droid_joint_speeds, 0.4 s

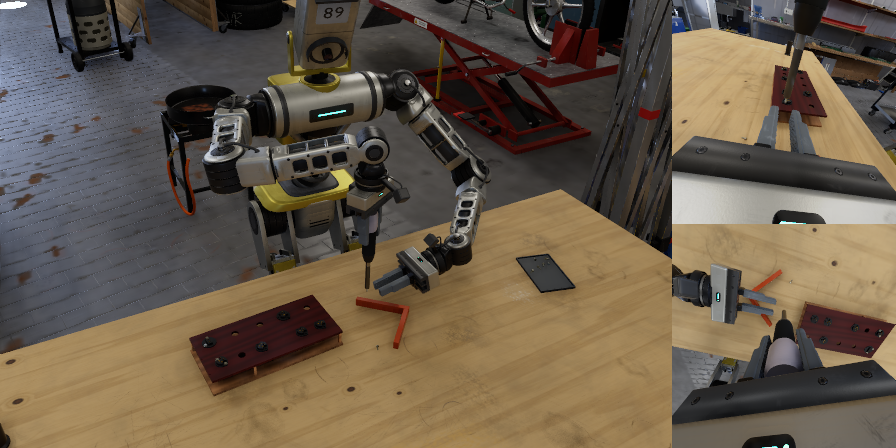R joints 94 24 -81 94 -86 100 40, 445 -66 1034, 0 0 -100, 50 -87 0, 34. L joints 40 30 -61 82 -52 46 -89, 445 -28 878, 0 -98 -21, -100 0 -2, 17. Torso joints 414. Base. Camera 1428 -606 1794, -76 36 -55, 42 91 0

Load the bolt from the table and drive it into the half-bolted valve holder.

[-0.05, 0.37, 0.01, 0.19, -0.02, 0.00, -0.18, 1.00, 0.29, 0.05, -0.21, 0.05, -0.48, 0.00, -0.10, 0.93, 0.000, 0.000, 0.000, 0.000]
